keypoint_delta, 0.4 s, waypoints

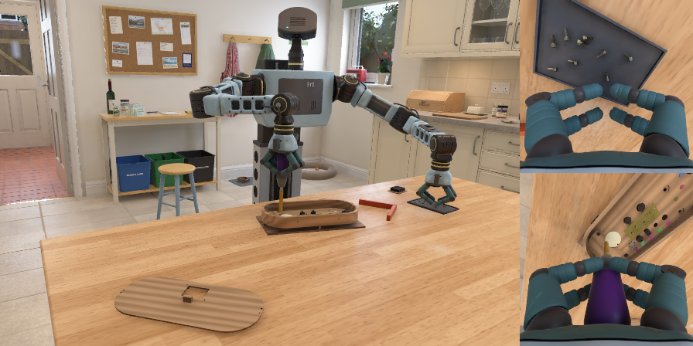R 75 316 1202, 0 100 -1, 86 -1 -51, 5, tips 19 -11 108, 19 11 108, -19 13 108, -19 -13 108. L 628 450 1353, 1 100 2, 85 0 -53, 7, tips 19 12 109, 19 -12 109, -19 -12 109, -19 12 109. Base. Camera 1228, 1 25 97, 100 -2 0

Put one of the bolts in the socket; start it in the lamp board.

R501503500504500498495500503t500510492i500487489m500484487r500516486 L500500501504500497497500501t500500500i500500500m500500500r500500500 B500500500
